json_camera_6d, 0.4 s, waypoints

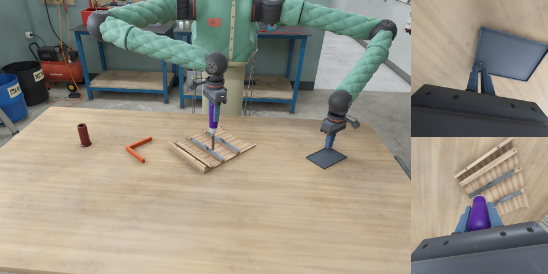R 32 -81 1195, -2 86 52, -41 -48 78, 33. L 541 33 1341, 0 85 53, -83 29 -47, 8. Base. Camera 760, 0 -85 -53
{"right": {"position": [0.032, -0.081, 1.195], "rotation": [-0.911, 0.196, -0.362, -0.411, -0.478, 0.777], "gripper": 0.033}, "left": {"position": [0.541, 0.033, 1.341], "rotation": [0.552, 0.441, -0.708, -0.834, 0.292, -0.469], "gripper": 0.008}, "base": [0.000, 0.000, 0.000]}

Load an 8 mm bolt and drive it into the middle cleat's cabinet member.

{"right": {"position": [0.035, -0.074, 1.200], "rotation": [-0.911, 0.196, -0.362, -0.411, -0.478, 0.776], "gripper": 0.000}, "left": {"position": [0.541, 0.033, 1.341], "rotation": [0.552, 0.441, -0.707, -0.834, 0.292, -0.469], "gripper": 0.009}, "base": [0.000, 0.000, 0.000]}
